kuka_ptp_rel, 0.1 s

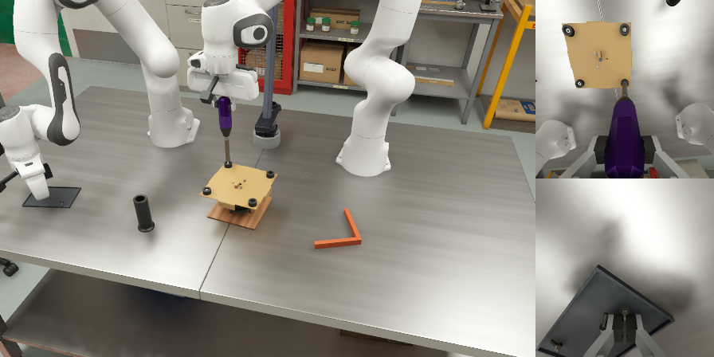R joints -53 30 17 135 -27 18 -152, 480 -618 776, 0 0 -100, -64 -77 0, 3. L joints 48 -11 11 134 2 56 49, 307 -49 1067, 0 0 -100, -14 -99 0, 34. Camera 1357 330 1653, -77 -19 -61, -24 97 1

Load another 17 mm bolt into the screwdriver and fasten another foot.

R: GRIP(0.0)
L: GRIP(0.0)
